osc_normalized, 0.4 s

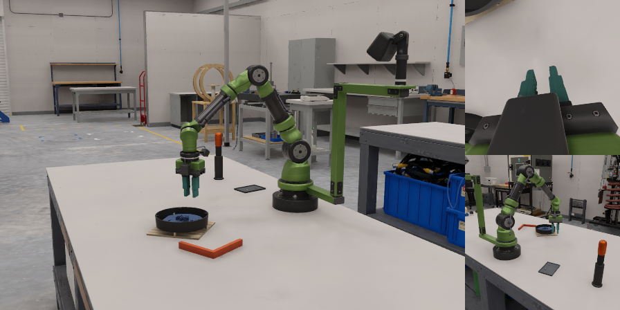R 378 -90 71, -4 -6 -100, 67 -74 2, 24. Camera 932 1552 513, -39 -90 -17, -92 40 0

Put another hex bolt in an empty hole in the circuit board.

[-0.410, -0.397, -0.031, -0.075, 0.056, 0.076, 0.49]
